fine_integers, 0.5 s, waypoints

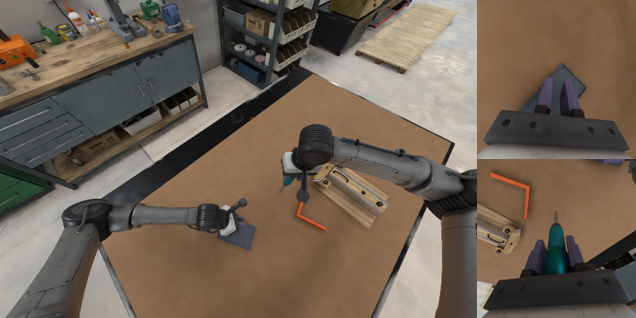R 445 -176 284, 2 1 -100, -1 100 1, 34. L 328 -7 70, 1 -63 -78, -95 -26 20, 17. Base. Head 0 60. Camera 226 0 764, 50 0 -87, 0 -100 0
44540,-17581,28434,-117,31181,134,3399,32817,-706,7030,20705,-14791,5285,1717,0,0,0,13,10457

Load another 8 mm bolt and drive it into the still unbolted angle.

49427,-27460,28156,-99,31166,126,0,27658,-230,6482,26575,-14040,1147,1424,-4,2,-2,22,10455
